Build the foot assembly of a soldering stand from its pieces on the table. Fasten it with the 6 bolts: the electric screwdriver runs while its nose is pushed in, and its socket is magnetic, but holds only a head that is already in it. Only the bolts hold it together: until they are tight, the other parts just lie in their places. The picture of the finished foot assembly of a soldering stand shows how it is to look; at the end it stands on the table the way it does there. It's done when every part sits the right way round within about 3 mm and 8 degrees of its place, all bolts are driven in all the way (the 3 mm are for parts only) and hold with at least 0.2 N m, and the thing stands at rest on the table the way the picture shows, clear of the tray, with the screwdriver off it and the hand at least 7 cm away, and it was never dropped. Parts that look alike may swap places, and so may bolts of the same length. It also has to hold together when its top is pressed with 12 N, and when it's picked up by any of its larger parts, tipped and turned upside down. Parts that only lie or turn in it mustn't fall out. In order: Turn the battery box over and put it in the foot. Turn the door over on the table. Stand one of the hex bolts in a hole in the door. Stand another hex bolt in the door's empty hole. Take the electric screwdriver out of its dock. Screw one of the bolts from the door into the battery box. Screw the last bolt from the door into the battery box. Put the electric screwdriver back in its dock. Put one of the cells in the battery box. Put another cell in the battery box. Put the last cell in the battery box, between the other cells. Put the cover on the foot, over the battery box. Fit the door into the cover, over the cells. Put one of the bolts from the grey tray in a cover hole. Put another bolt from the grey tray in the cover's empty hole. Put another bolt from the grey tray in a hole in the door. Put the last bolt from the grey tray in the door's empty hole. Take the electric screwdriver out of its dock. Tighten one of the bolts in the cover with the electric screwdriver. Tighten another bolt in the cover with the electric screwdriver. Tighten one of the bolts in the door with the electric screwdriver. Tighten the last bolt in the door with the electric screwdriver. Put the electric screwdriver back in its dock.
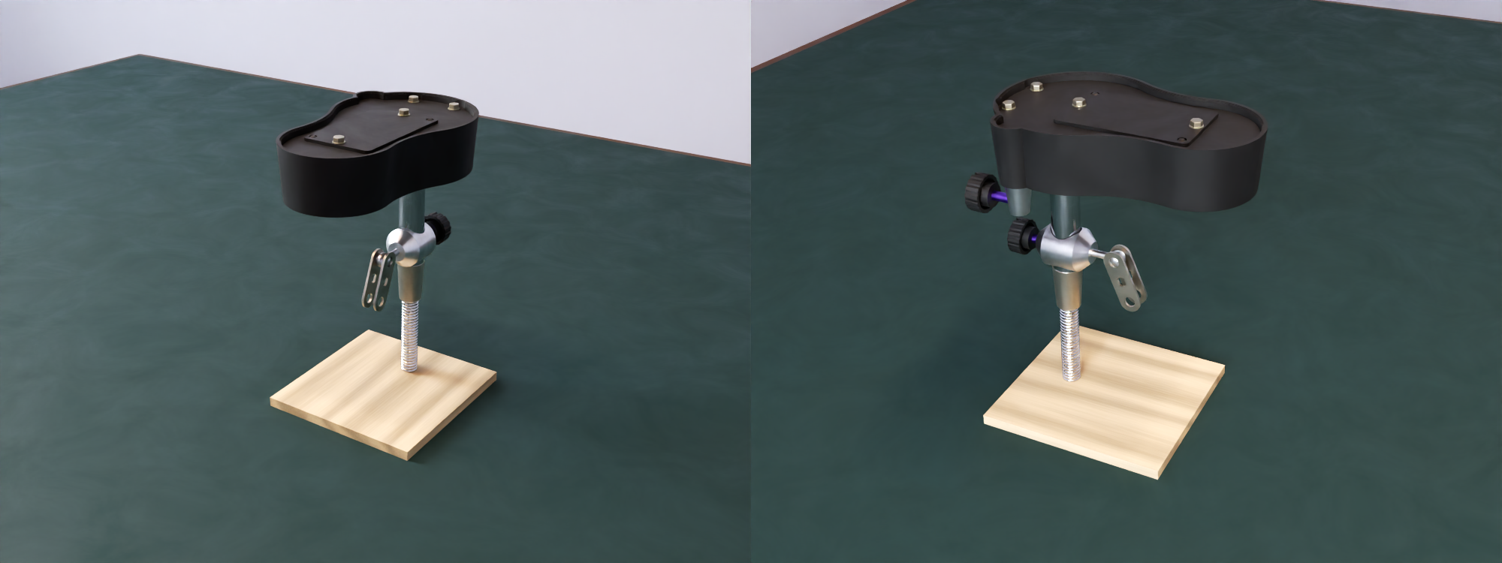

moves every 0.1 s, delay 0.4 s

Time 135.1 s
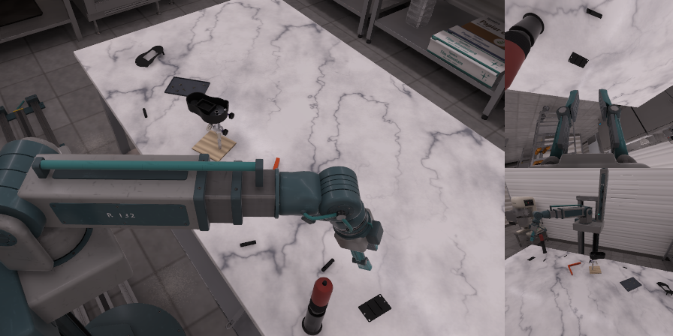C550 R556686352542591495531491594033e507634355

R508505498464463510500
R508505499464463512500
R508504499464464514500
R508504499464465515500
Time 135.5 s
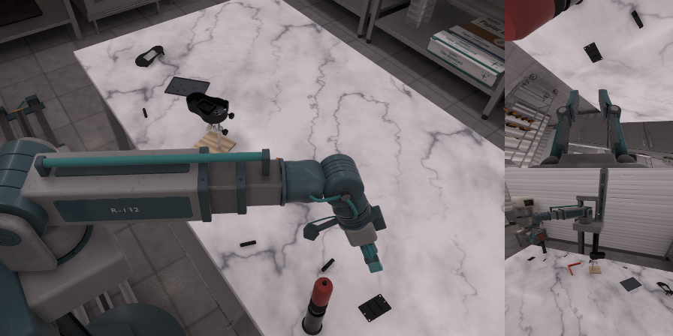C550 R559687351543588478491528596033e509636362

R508504498464466517500
R509504498465466519500
R508504498465467521500
R508505498465469522500
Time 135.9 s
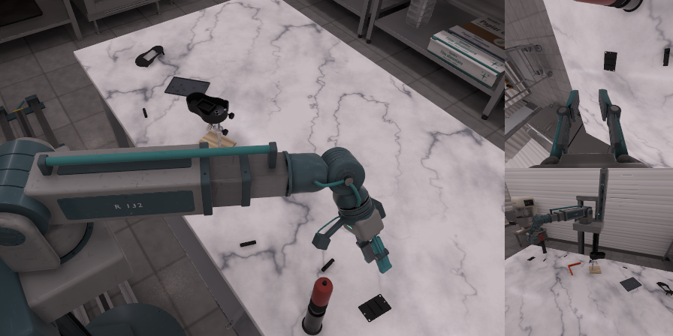C550 R561689351543582462453556568033e512640370

R507507498465470523500
R507511499466472523500
R507521499468474523500
R507533499470477522500
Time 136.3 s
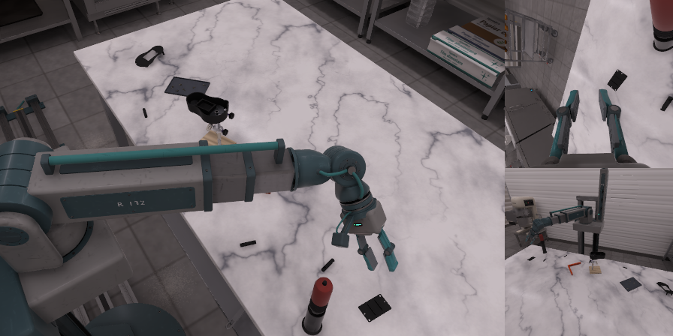C550 R564690350542574448423560523033e515645377

R506547498474481520500
R506557498476483519500
R506563499479486517500
R505565500481488516500
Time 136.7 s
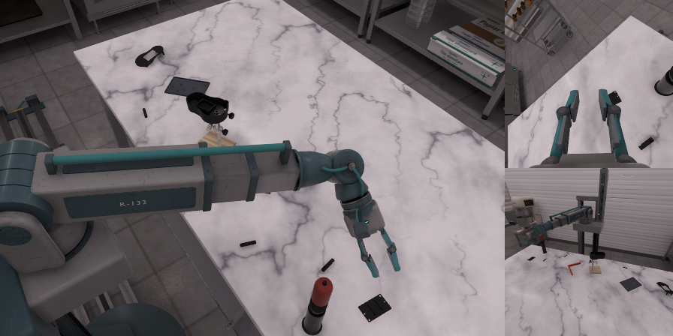C550 R566697349542563435410537477033e517655382

R504560501485490514500
R503552501488492511500
R501538500492495507500
R500526500496497504500
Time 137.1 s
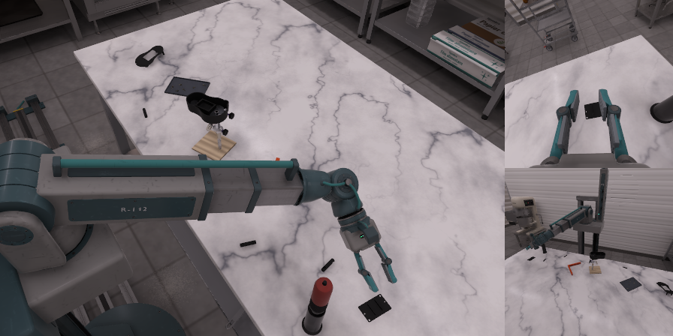C550 R568713349542555428410515459033e520674386

hold
R500507500
R500503500500500501500
hold
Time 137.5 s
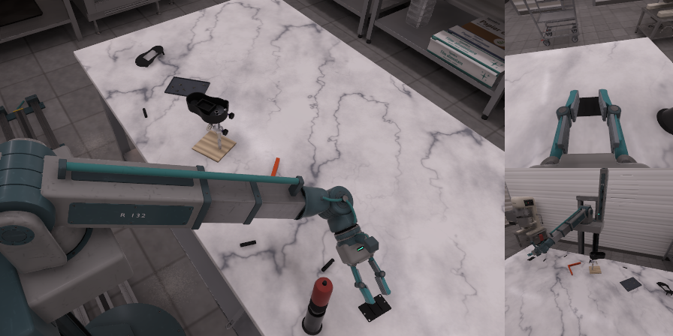C550 R568727349542551425412502452033e521688387

hold
hold
hold
hold
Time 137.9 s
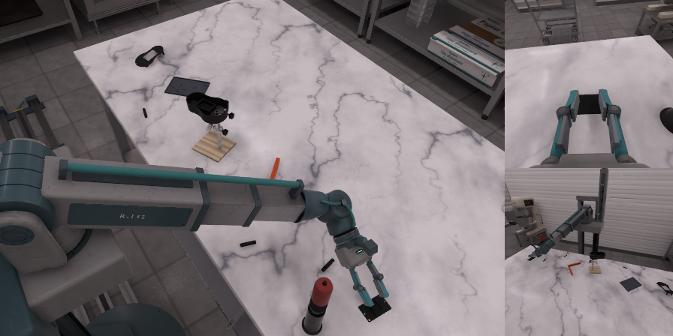C550 R568729349541552425412501452033e522690387

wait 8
R499503498
R497506497
R495510496
R494513496500499500500
R495512497
R497509498
R499505499
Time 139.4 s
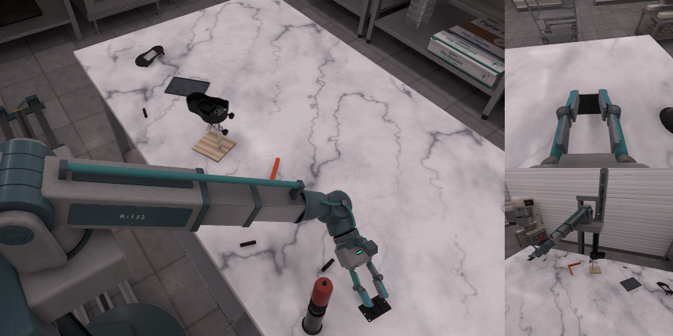C550 R568730348541552425412501452033e521691387

hold
R500502500
hold
hold
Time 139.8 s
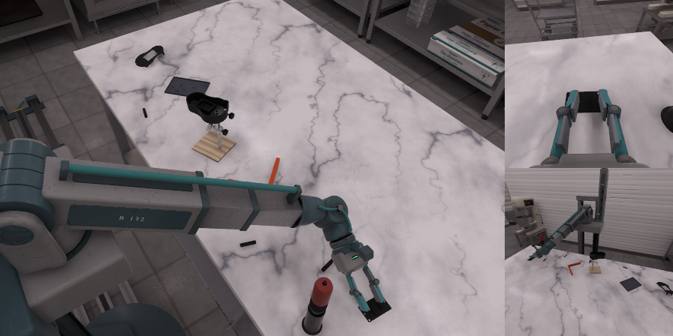C550 R566733347542552425413501451033e520693386

hold
hold
hold
hold
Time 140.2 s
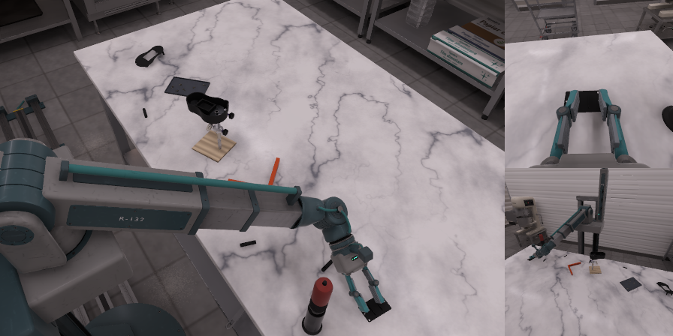C550 R566734347542552425413501451033e520694386

hold
hold
R500502500
R500505500
R500508500
R500509500
R500508500
R500499500
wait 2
